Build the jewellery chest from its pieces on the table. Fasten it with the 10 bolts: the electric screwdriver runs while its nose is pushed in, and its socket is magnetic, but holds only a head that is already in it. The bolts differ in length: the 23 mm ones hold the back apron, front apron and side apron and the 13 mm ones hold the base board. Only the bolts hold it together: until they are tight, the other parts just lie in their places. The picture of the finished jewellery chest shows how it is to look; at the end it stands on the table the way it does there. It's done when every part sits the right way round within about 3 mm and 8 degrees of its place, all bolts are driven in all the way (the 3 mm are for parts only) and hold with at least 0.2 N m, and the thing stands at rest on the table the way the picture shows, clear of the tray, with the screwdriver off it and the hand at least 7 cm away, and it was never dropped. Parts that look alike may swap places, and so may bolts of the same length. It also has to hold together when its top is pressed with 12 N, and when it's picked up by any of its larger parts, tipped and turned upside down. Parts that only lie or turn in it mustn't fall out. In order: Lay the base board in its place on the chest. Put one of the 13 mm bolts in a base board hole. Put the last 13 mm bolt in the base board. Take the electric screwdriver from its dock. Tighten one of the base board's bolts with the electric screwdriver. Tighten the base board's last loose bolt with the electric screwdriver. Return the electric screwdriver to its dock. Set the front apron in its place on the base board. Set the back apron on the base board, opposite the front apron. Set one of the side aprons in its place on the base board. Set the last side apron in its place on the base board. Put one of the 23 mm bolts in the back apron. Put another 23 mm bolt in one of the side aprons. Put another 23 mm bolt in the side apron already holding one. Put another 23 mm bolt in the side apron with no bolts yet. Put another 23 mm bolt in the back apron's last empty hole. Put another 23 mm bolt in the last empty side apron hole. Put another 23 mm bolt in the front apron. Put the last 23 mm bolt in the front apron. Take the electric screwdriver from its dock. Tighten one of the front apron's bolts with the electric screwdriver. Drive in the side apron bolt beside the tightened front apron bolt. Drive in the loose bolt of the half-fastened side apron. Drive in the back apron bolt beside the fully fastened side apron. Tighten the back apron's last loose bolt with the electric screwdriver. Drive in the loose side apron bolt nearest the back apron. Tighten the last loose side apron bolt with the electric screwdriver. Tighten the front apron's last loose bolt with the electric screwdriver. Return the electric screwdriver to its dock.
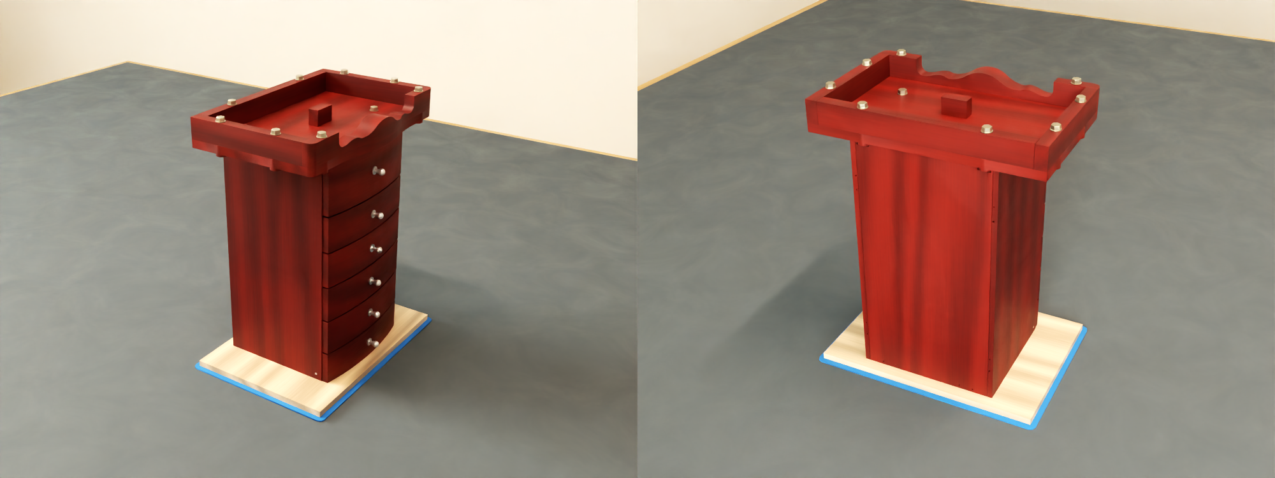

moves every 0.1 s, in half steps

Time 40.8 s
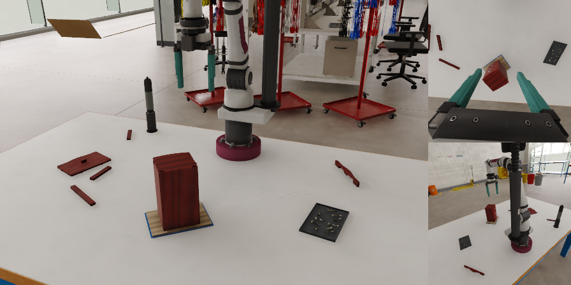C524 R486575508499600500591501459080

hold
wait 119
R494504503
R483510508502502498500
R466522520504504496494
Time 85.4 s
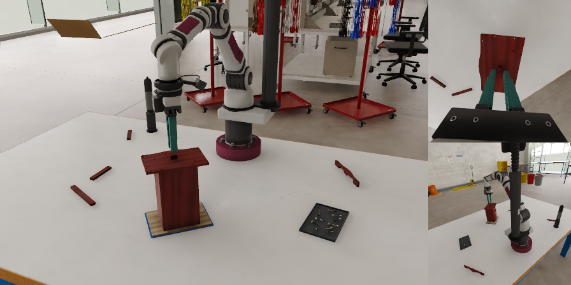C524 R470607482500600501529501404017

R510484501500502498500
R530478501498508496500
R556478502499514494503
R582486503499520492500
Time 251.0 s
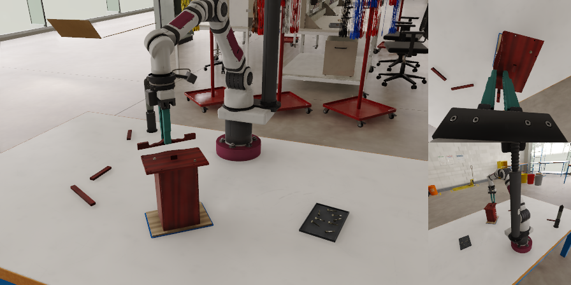C524 R466606491500600500538500407012

R509526523502526500500
R504530515502514500500
R503526506500506500500
R502518502
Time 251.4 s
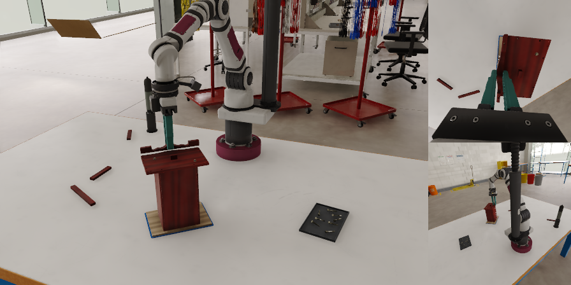C524 R467611493499600500529501404012

R500508500
hold
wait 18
R500500498
R500502498502500498500
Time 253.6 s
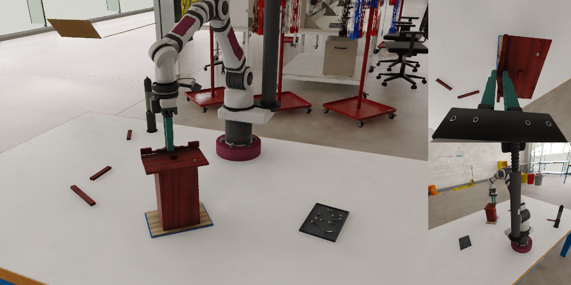C524 R467612493500600500529500404012

R500506498
R500508500500500500500
R500506500
R500504500
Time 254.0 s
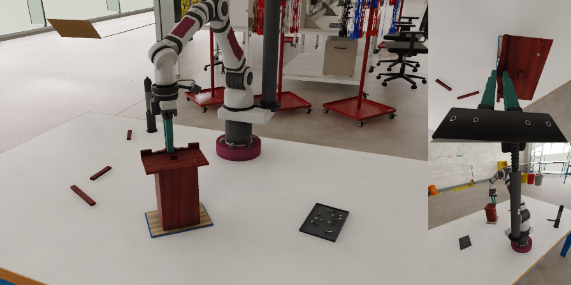C524 R467613493500600501529501404012

R500506500
hold
R500504500
hold
R500502502
hold
hold
hold
R500504500
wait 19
R500504500500500500515
R500504500500500500509
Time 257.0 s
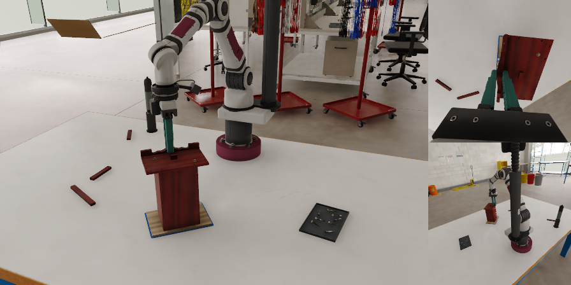C524 R467613493500600501529501404012

hold
hold
hold
R500496500
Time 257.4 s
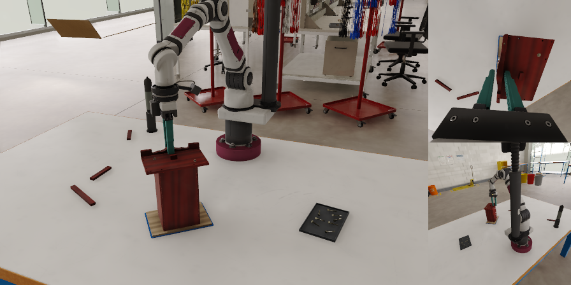C524 R467614493500600501529501404021

R498490500
R498480500
R500472500
R500472500
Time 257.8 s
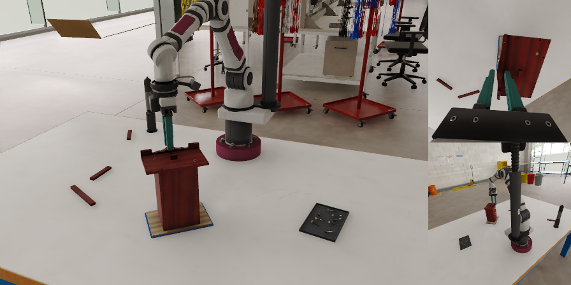C524 R467610493500600501529501404021

R500478500
R500488500
hold
hold
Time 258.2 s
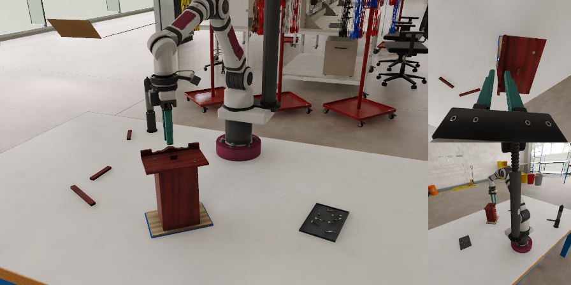C524 R467607493500600501529501404021

hold
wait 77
R498496502500502500500
R495486506500504500500
R480482516498512500500
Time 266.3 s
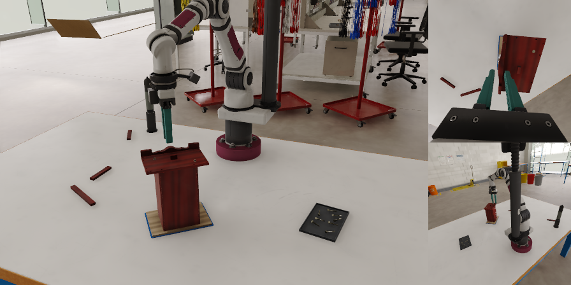C524 R466605494500600500527500404021

R462484532496522500504
R442496550496532498500
R431512561498538498500
R426530564500542500500
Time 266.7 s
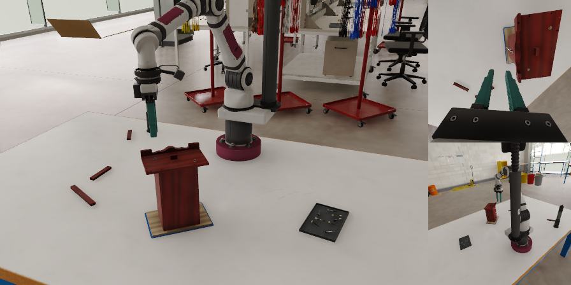C524 R454606504501600498504498400025

R427544562502542500500
R427554560504542500500
R429562556506540499500
R432566553504540500503
